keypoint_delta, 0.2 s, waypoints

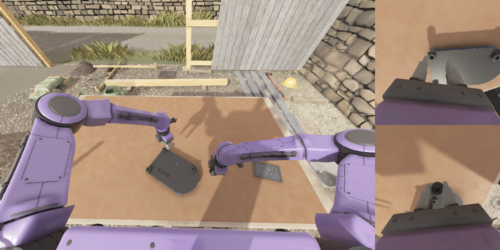R 133 668 244, -13 99 4, 6 5 -100, 27. L -124 654 397, 0 100 0, 70 0 -72, 44. Base. Camera 765, 0 77 64, 100 0 0

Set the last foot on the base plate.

R396499484500503482516501502 L500500500501500501501500500 B500500500
